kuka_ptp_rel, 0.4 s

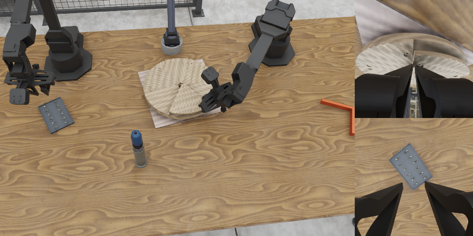R joints -5 -7 111 1 82 1, 353 -492 920, -9 2 -100, 11 99 1, 34. L joints 36 39 69 37 87 64, 371 87 835, -52 -37 -77, 57 -82 0, 3. Camera 1031 -111 1744, -54 8 -84, 11 99 2

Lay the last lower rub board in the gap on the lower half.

L: PTP_REL {A1 0.01, A2 0.04, A3 0.40, A4 0.48, A5 -0.99, A6 -0.53}
L: GRIP(0.2)
